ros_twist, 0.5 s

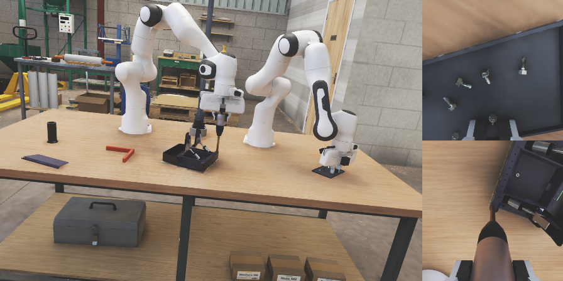R 400 107 207, 0 0 -100, -2 -100 0, 37. L 411 671 15, 0 0 -100, -47 88 0, 11. Camera 1781 46 527, -95 2 -30, -1 99 10

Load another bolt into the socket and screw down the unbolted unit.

right_twist: {linear: {x: 0.000, y: 0.000, z: 0.000}, angular: {x: 0.00, y: 0.00, z: 0.00}}
right_gripper: {position: 0.027}
left_twist: {linear: {x: 0.000, y: 0.001, z: 0.000}, angular: {x: 0.00, y: 0.00, z: 0.00}}
left_gripper: {position: 0.004}
